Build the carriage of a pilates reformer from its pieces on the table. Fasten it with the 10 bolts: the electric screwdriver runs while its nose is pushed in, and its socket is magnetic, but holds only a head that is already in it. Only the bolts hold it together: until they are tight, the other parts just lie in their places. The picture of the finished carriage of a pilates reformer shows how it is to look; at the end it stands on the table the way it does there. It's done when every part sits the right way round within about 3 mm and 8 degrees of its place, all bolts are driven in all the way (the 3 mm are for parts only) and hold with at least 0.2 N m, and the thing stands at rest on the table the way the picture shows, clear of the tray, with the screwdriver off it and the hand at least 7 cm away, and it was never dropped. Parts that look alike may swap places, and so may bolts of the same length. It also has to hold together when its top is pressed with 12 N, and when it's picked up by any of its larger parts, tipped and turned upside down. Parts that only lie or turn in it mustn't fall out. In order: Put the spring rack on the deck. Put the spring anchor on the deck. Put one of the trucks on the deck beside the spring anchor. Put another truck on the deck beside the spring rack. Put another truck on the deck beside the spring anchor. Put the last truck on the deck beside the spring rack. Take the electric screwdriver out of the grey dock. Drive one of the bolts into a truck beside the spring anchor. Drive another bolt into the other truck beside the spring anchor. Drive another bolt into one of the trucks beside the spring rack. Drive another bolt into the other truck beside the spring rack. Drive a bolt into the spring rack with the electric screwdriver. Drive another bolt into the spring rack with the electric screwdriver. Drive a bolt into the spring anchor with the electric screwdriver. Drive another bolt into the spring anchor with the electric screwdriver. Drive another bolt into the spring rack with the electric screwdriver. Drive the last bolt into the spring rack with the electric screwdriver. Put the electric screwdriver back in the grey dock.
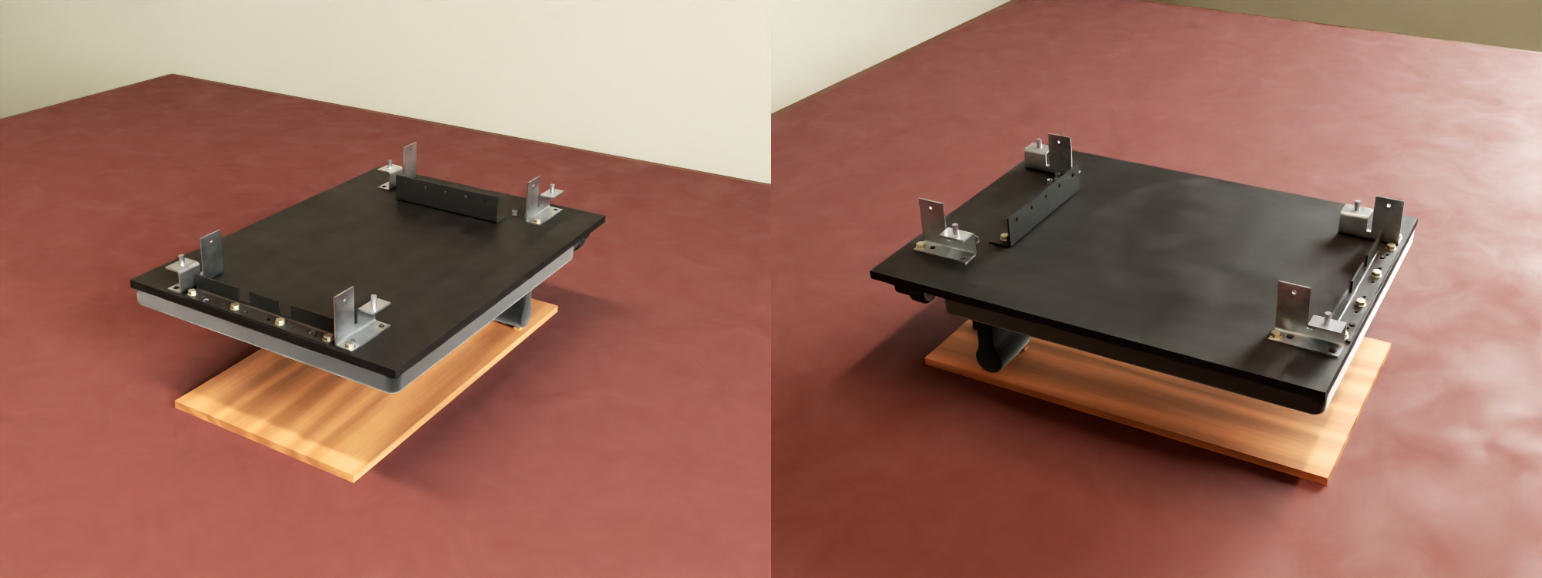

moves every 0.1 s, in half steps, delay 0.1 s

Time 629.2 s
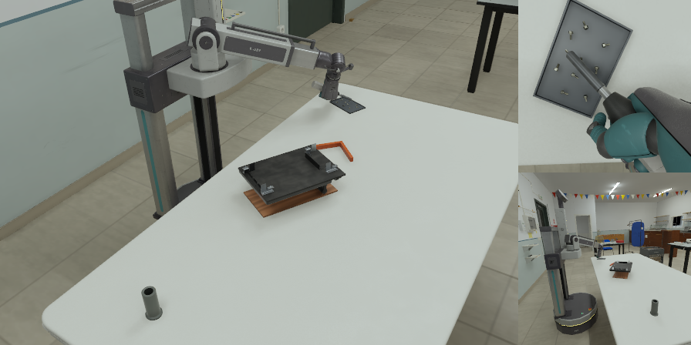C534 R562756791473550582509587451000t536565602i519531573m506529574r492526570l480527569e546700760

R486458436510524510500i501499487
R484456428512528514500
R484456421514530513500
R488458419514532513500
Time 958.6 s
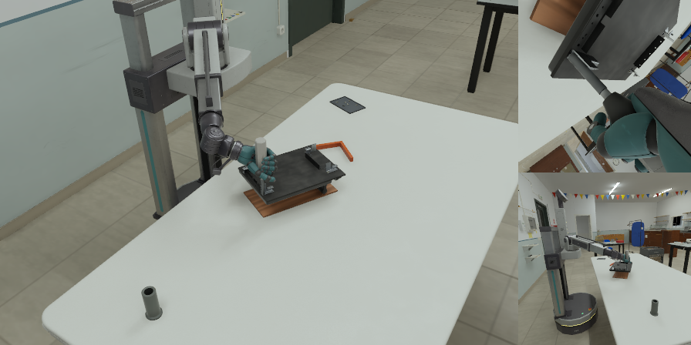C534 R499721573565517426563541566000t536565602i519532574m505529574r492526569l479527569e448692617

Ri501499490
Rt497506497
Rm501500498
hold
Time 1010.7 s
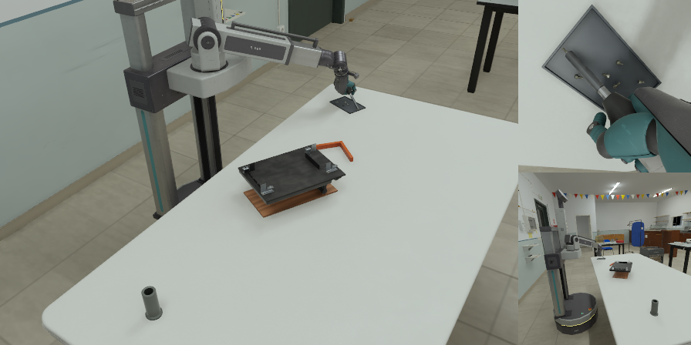C534 R595756800567542561451587495000t537565601i519531574m505529574r492526569l479527568e549702770

Rm501500497
hold
hold
Ri500499491
Rm500500497
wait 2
R500500496
R503500494
R503504494497500499500m500500498l503501485
R499512498489500493500t497507496
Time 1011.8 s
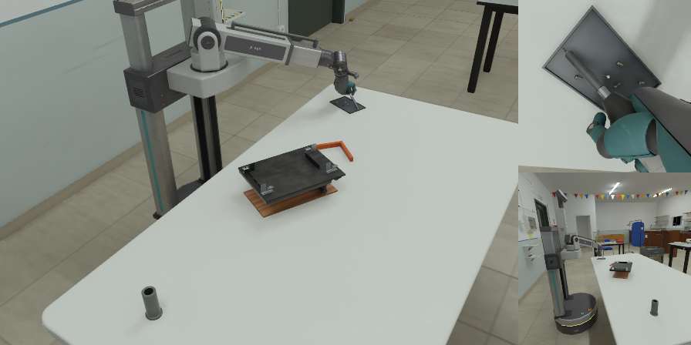C534 R595756800567542561451587495000t537565602i519531574m506529574r492526569l479527568e549703769

R497522502479500487500
R496524505475500484500
R497522502478496490500
R495516499482490506500i501499491
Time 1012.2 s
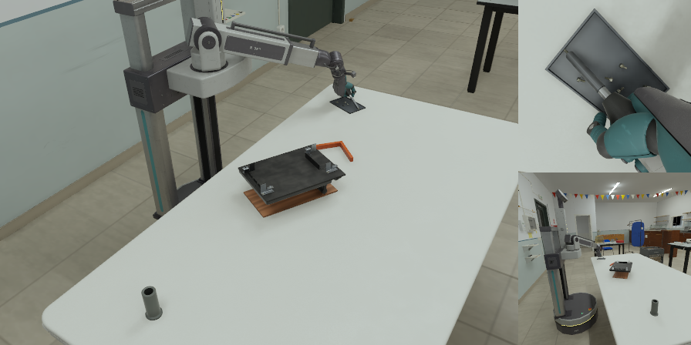C534 R595760801571544555458589482000t536565602i519531574m506529574r492526569l479527568e545705775

R495508496489490513500
R501500495503500501500
R507492496513510486500m499500498
R509488495518514478500
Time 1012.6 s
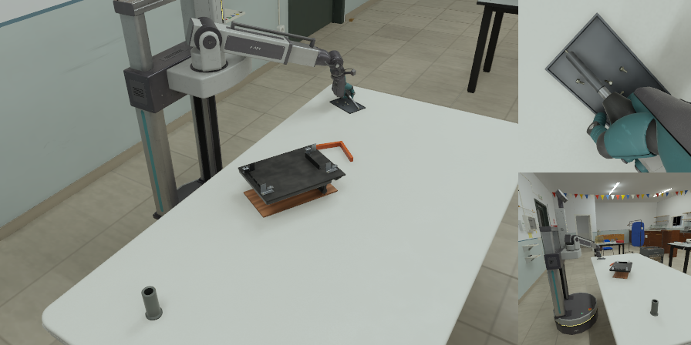C534 R594763801569549553458587474000t536565602i519531574m506529574r492526569l479527568e546705778

R508492493514510485500
R500500493501498502500
R495504496494490513500
R495500499495492512500m501500497
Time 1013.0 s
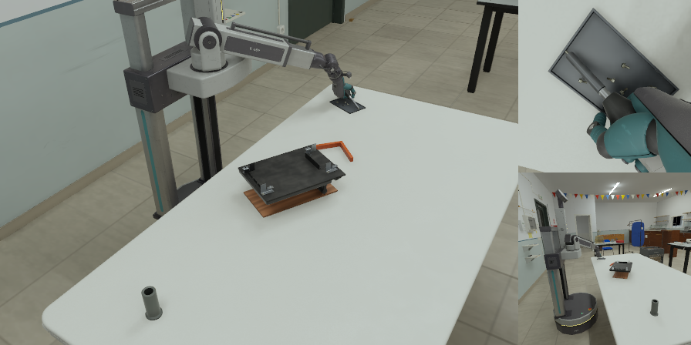C534 R595761801576539551465592481000t536565602i519531574m505529574r492526568l479527568e542707777

R493492504
R491484512
R488480519
R488480516
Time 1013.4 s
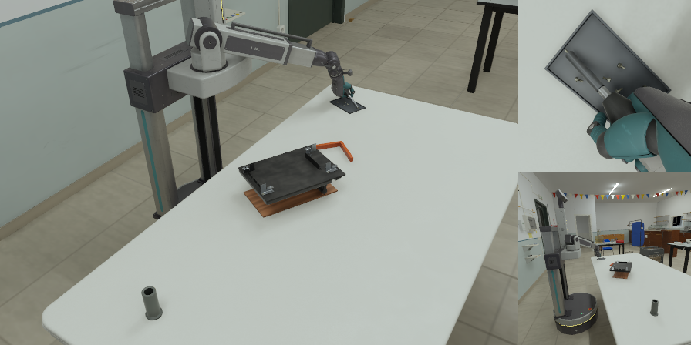C534 R593760802573544552462590478000t536565602i519531574m506529574r492526569l479527568e543705778

R491484512
hold
hold
Rm500500498
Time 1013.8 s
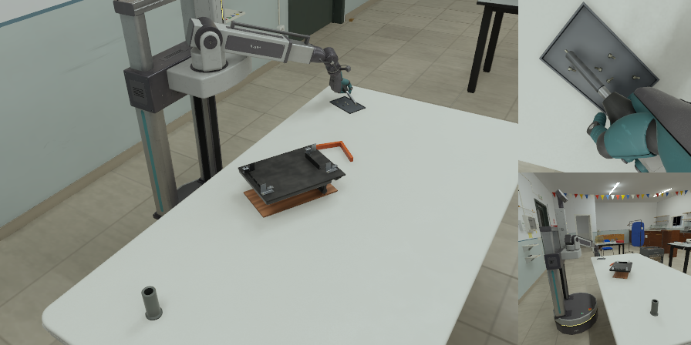C534 R591757805573544553462590478000t536565602i519531574m506529574r492526569l479527568e541702781

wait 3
Rl503500485
Rt498506496
hold
Ri501500491
hold
hold
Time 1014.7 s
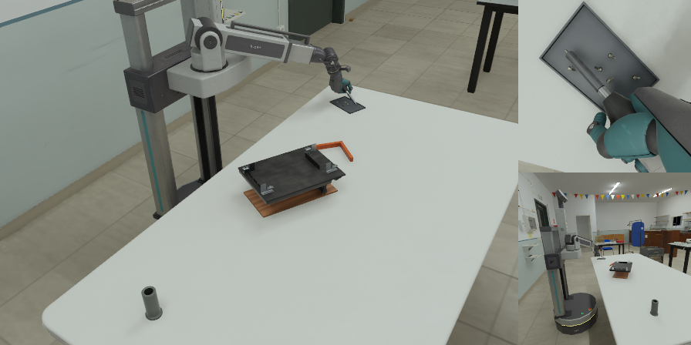C534 R591757805573544553462590478000t537566601i519532574m505529574r492526569l479527568e541703781

hold
hold
hold
Rl504501485
hold
hold
Ri500499491
Rt497506497
hold
hold
hold
Rm500499497
Rl503500485
hold
hold
Ri501499491
hold
Rm501500498
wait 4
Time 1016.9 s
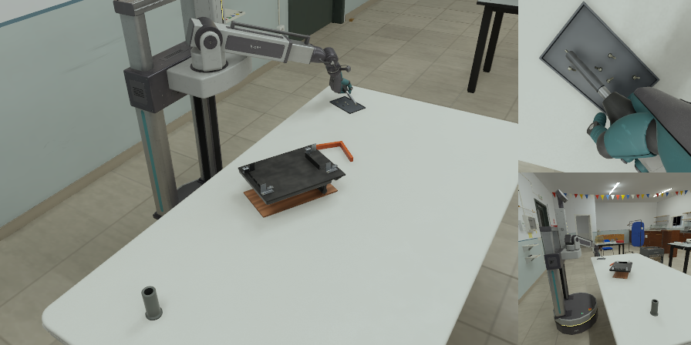C534 R591758805573544553462590478000t536565602i519532574m506529574r492526569l479527568e541703781

Ri501498490
Rm500500498
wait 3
Rt498506496l504501485
hold
Rm499500497
hold
hold
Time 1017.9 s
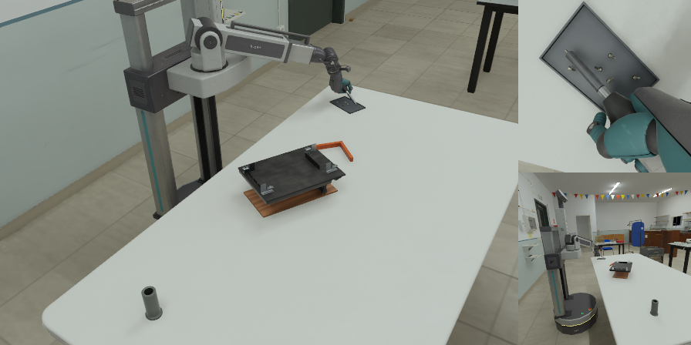C534 R591758805573544553462590478000t537566601i519531573m505529574r492526569l479527568e541703781

hold
hold
hold
Rm501500498
Ri500499491
Rl503501485
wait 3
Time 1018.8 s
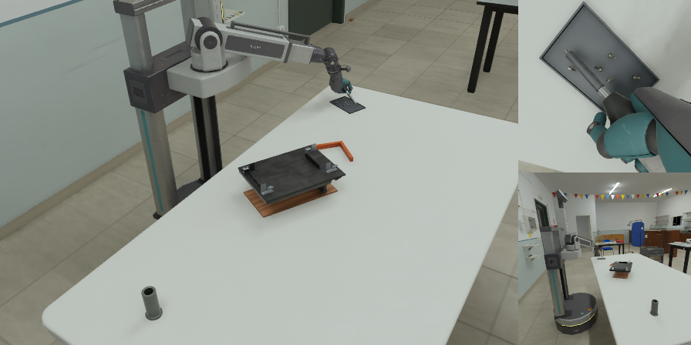C534 R591758805573544553462590478000t537566601i519531574m506529574r492526569l479527568e541703781

hold
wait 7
Rl503500485
hold
Rm500500497
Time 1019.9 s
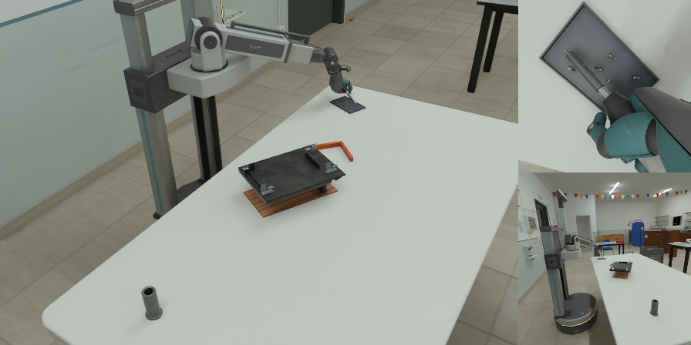C534 R591758805573544553462590478000t537566601i519531574m506529574r492526569l479527568e541703781

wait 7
Rl504501485
hold
Ri501499490
hold
hold
hold
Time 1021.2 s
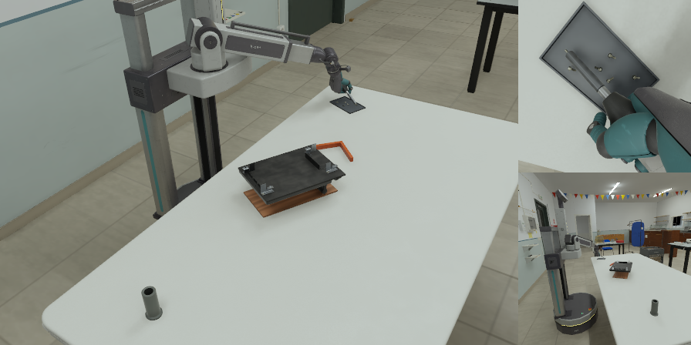C534 R591758805573544553462590478000t537566601i519531573m506529574r492526569l479527568e541703781

hold
hold
hold
Rm499500498
Rl503500485
hold
hold
Rm500500498
hold
Rm501500498
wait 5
Rt497506497
hold
Rm500499497
hold
Ri500499491
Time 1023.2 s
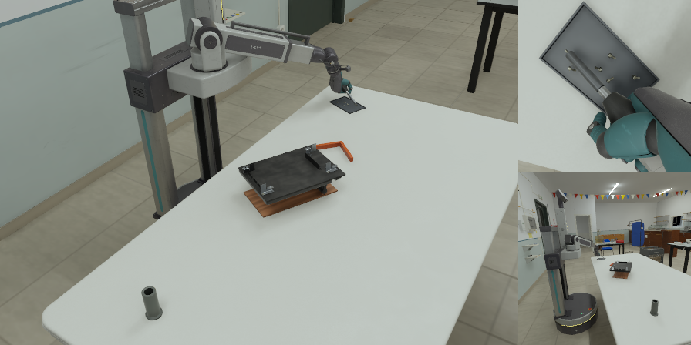C534 R591758805573544553462590478000t536565602i519531574m506529574r492526569l479527568e541703781

hold
hold
hold
hold
Rl504501485
Rm500500498
hold
Ri501499491
hold
hold
hold
hold
Rt498506496
hold
Rl503501485
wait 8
Rm501501497
hold
hold
hold
Rm500500497
hold
hold
hold
hold
R500488493501500502500
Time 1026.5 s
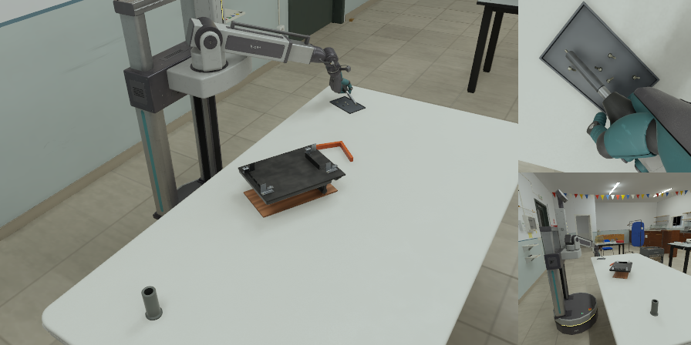C534 R591758805573544553462590478000t536566601i519531574m506529574r492526569l479527568e541703781

R502478487501502502500m500499497
R505468469504506502500
R510462446506512503500
R515460422506516503500
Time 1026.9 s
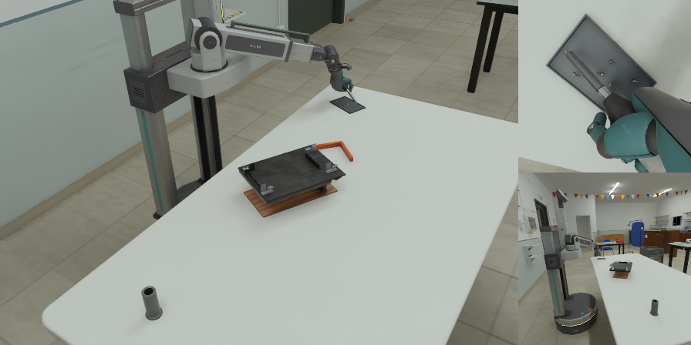C534 R592753801574543552461590482000t536566601i519531574m506529574r492526569l479527568e541700778

R517462409508520502500
R517462402509522504500
R513462398509522504500
R509466396511522503500
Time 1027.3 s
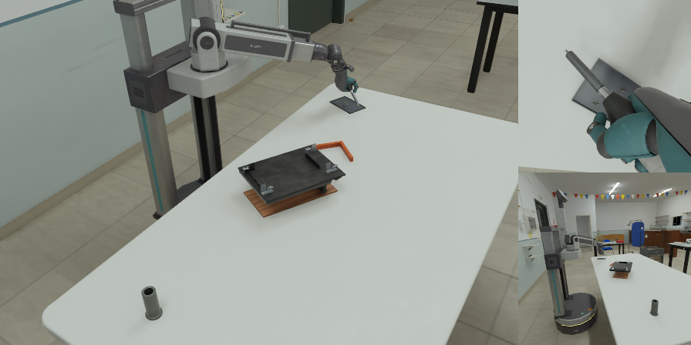C534 R596745781580541543457590493000t536566601i519531574m506529574r492526569l479527568e542693764

R506468395511522503500m499500498
R502470395509522504500
R499472394509522504500
R496472394511522503500
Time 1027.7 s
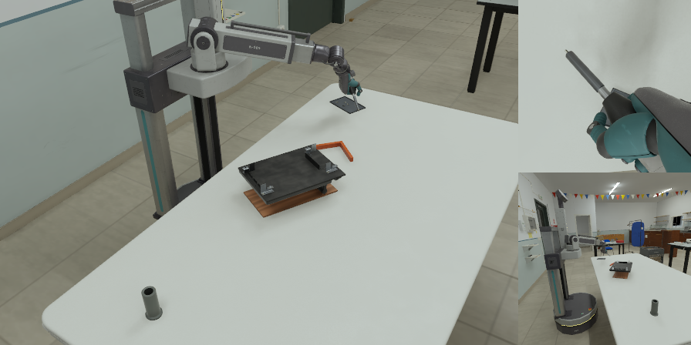C534 R597738759585540534455589508000t536566601i519531574m505529574r492526568l479527568e541688747

R495470395510522501500
R490470395510522501500m501500497
R486472395510522501500
R482472397513522502500
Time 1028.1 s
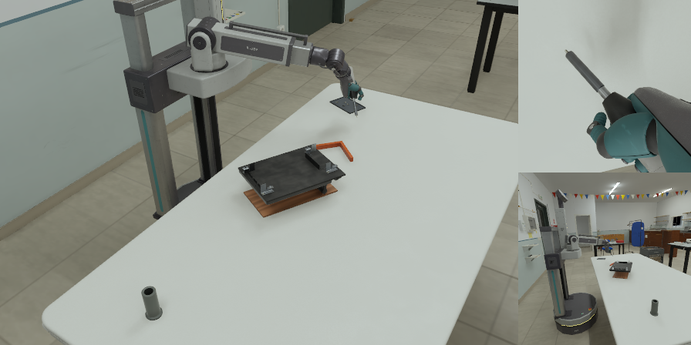C534 R595732736590538523457588522000t536566601i519531574m505529574r492526568l479527568e538684729

R480474398513522502500r500503484l503500485
R477474400512522500500
R472474400512522500500
R465474400512522500500
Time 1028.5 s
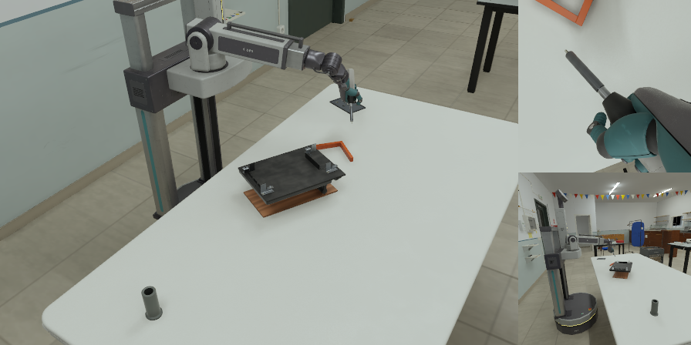C534 R590726715593536513462585536000t536566601i519531574m506529574r492526568l479527568e533681713

R463476399511522498500
R459476401511520498500
R456476403512520500500
R454476404511520498500
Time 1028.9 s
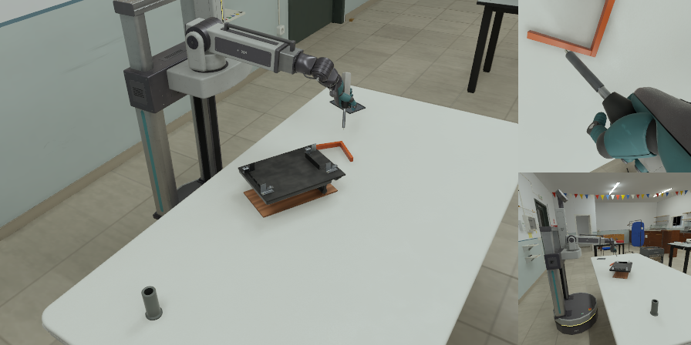C534 R582721693594534502470582549000t536566601i519531574m506529574r492526568l479527568e524678697

R453476407512520497500
R450478409512520497500t497506497
R445480409512522497500
R442482411511520496500
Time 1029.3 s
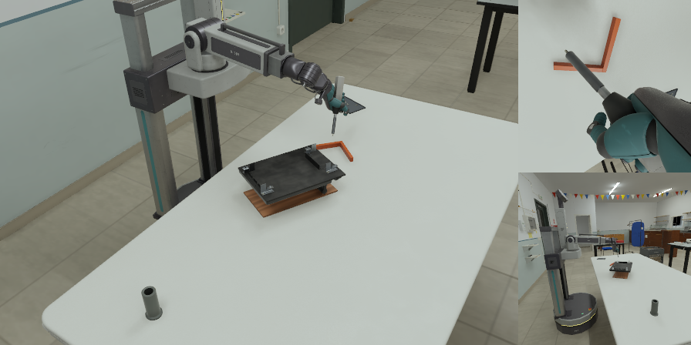C534 R571716673594532491479578560000t536566601i519531574m506529574r492526568l479527568e514675682

R440480412511520496500l504501485
R437480414511520496500
R436480417511520496500m500500498
R433482421511520496500
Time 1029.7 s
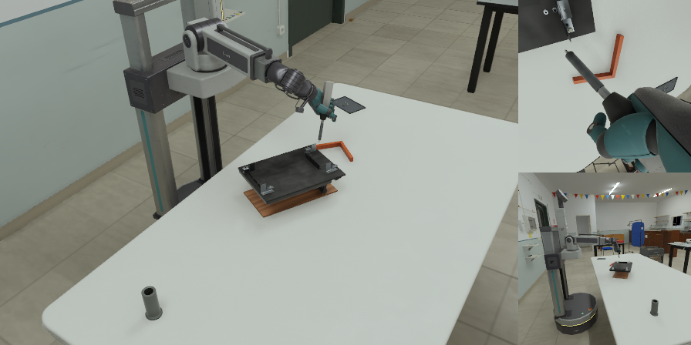C534 R558712654594529480492572568000t536565602i519531574m506529574r492526568l480527568e501674669

R430482423511520496500l503501485
R427484426510518494500
R424486428510518494500
R419490431510518494500
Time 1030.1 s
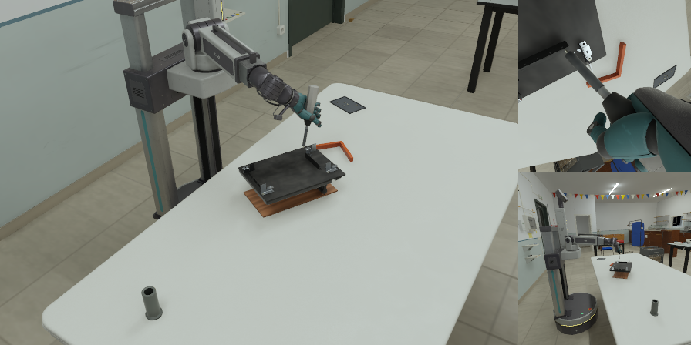C534 R542708638592526470505567574000t536565602i519531574m506529574r492526568l479527568e486673658

R416490435510520494500
R415492436510520494500t498507496
R414492439509518492500
R413492442509518492500
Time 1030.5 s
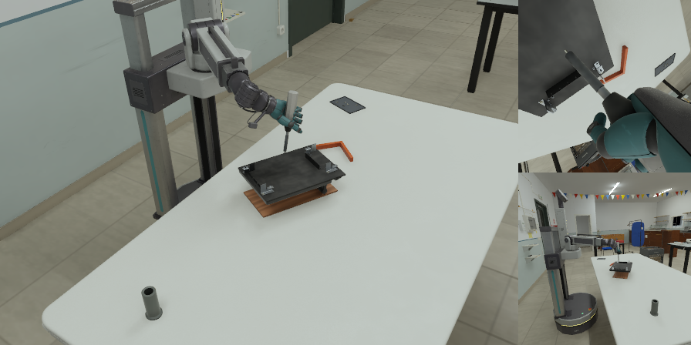C534 R524706624589523460519560578000t536565602i519531574m506529574r492526568l479527568e470673649

R411490445509518492500
R408492449509518492500
R407496455510518490500
R405500460510518490500m500499498
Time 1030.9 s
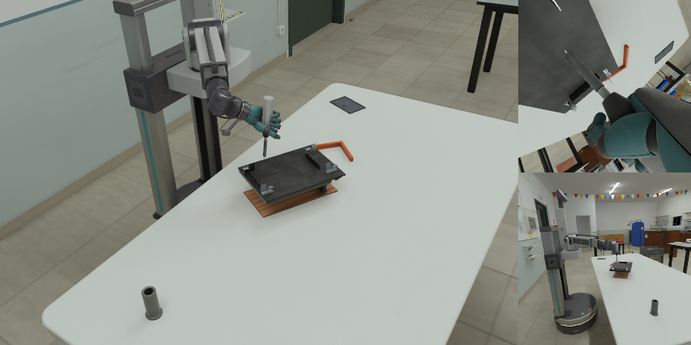C534 R503705612585520450533553578000t537565602i519531574m506529574r492526568l479527568e452674642

R404502461508518491500t498506496
R411506466509516492500
R421508472509514492500l503501486
R439508478506512494500
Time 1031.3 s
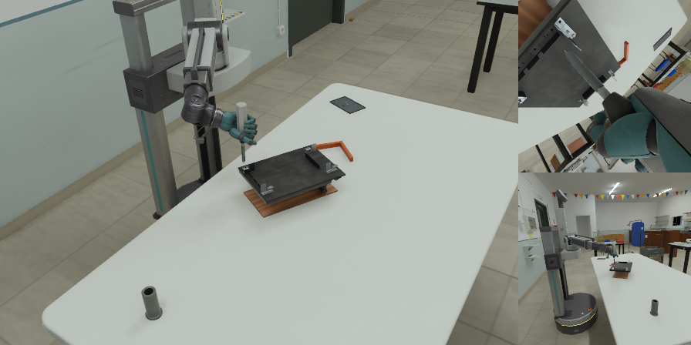C534 R483705604580517442547544577000t537565601i519531573m505528574r492526568l479527568e434678639

R458506483505508497500i500499490
R481504490
R495502496503502501500m500500498
R503500501501502502500
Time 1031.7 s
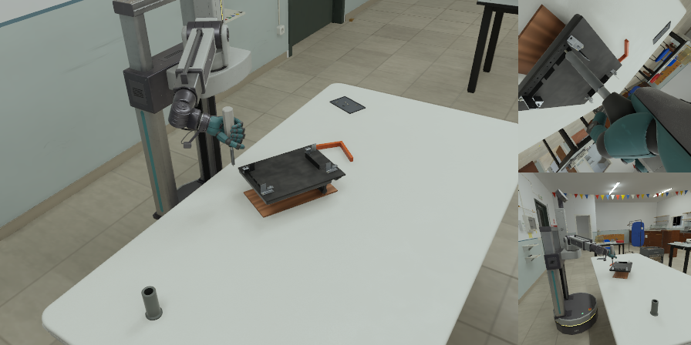C534 R475706601578515439551541576000t537566601i519531573m505528574r492526568l479527568e425681637

R503498501t497506497
hold
hold
hold
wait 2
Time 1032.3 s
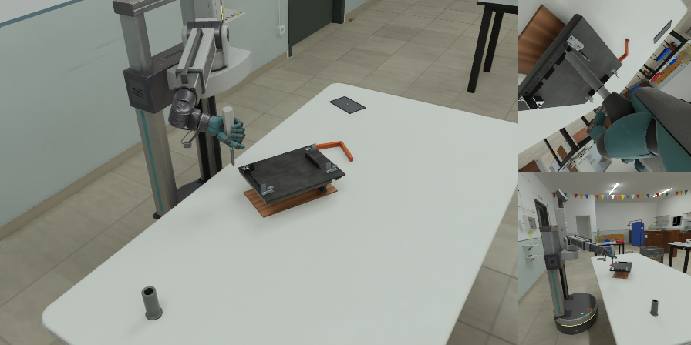C534 R475706601577516438552541575000t536565602i519531573m505529574r492526568l479527568e425681637

hold
Rm500501497
hold
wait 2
Rm500500498
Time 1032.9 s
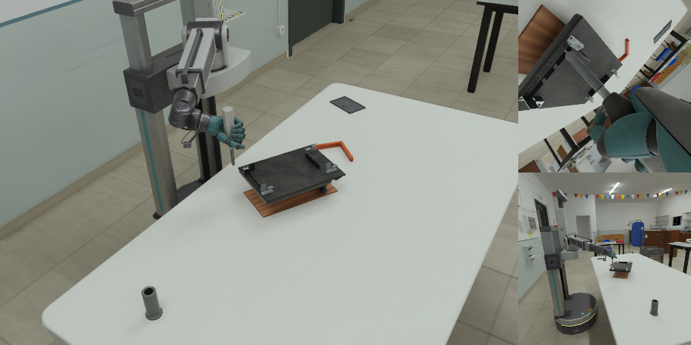C534 R475706601577516438552541575000t536565602i519531573m505529574r492526568l479527568e425681637

hold
Ri501499491
hold
hold
hold
hold
Rm500499498
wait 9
Rm501500498
hold
hold
hold
hold
hold
hold
Rm500500497
hold
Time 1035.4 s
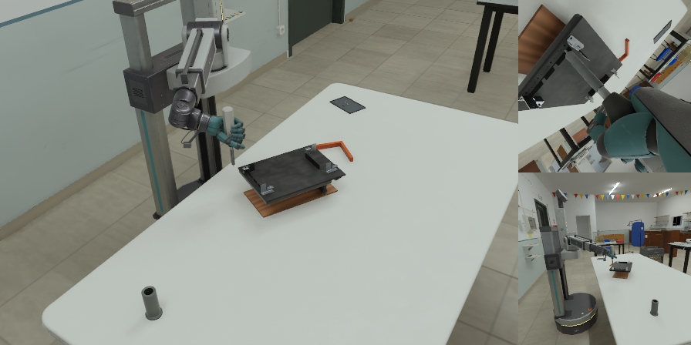C534 R475706601577516438552541575000t536565602i519531573m506529574r492526568l479527568e425681637

hold
Rt498506497
hold
Rm499500498
hold
hold
Rl504501486
hold
hold
Rt498506496m501500498
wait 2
Rl503501486
Ri500498491
Rt497506496
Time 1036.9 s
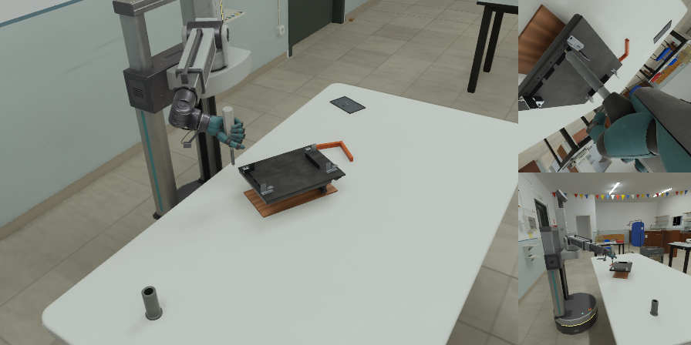C534 R475706601577516438552541575000t537565602i519531573m506529574r492526568l480527568e425681637

hold
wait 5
Ri501499491m500500497
hold
Rt497505497
